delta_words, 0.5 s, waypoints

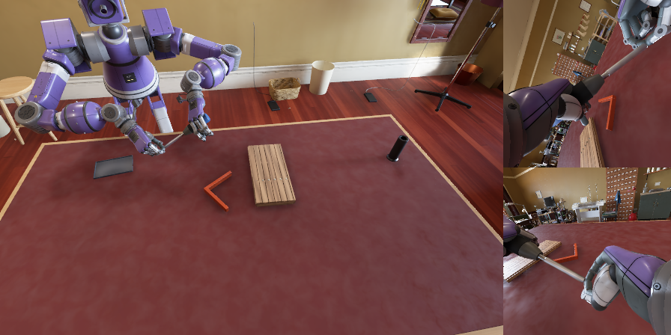R -333 699 746, 64 74 20, 32 -2 -95, 0, tips 17 41 106, 19 54 107, 7 45 62, -10 43 56. L -166 646 777, 48 81 -34, 13 31 94, 0, tips 19 -68 114, 22 -74 125, 5 -42 122, -13 -61 121. Base. Camera 789, 1 73 68, 100 -2 0

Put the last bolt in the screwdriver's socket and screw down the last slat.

R left 6 down 4 near 3 tipaway 0t501503498i501494496r500500501 L left 1 up 1 tipaway 0t502480485i499510498m500505497 B500500500
